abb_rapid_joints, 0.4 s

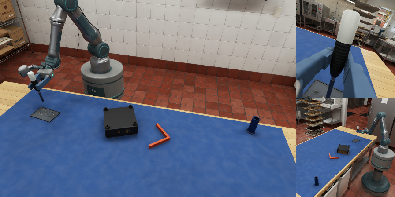R joints 28 23 136 145 65 11, 597 -152 205, 99 8 -14, 8 -100 1, 26. Torso joints 56. Base. Camera 1429 695 884, -79 -17 -59, -23 97 3
MoveAbsJ [27.9,23.4,136.3,144.9,65.4,11.1], vmax, fine, tool0;
g_MoveTo 26.1;
Set_torso [56.0];
Set_base [0.0,0.0,0.0];

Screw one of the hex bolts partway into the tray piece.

MoveAbsJ [38.6,35.6,126.7,115.0,85.2,12.4], vmax, fine, tool0;
g_MoveTo 0.0;
Set_base [0.0,-0.1,0.0];
